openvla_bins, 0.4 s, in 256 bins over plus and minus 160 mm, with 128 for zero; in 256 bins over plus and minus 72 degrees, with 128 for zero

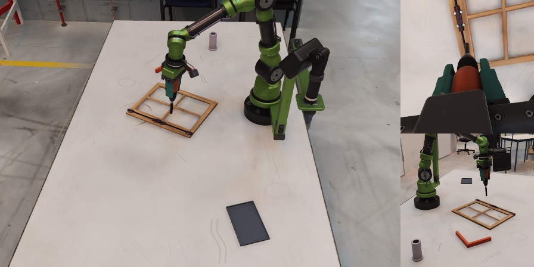R -103 -160 1404, -12 68 73, 49 -60 64, 37. Camera 1043, -1 -72 -69

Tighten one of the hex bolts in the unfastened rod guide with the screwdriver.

167 156 128 123 135 121 0
